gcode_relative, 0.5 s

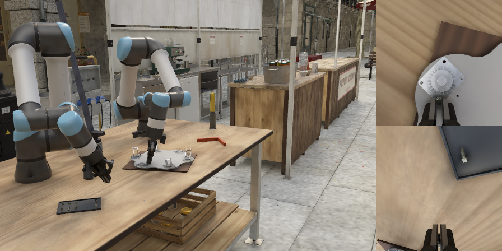R 471 -413 72, 3 51 -86, -91 -34 -24, 3. L 443 -95 49, -18 -12 -98, -57 82 0, 6. Camera 1423 -1412 576, -49 84 -23, 86 50 -2

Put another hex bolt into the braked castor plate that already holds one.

T1 G91 G1 X-27.6 Y97.5 Z3.6 A27.4 B15.0 C-7.0 S0.0
T2 G91 G1 X0.4 Y-0.2 Z1.0 A0.0 B0.0 C0.0 S20.9
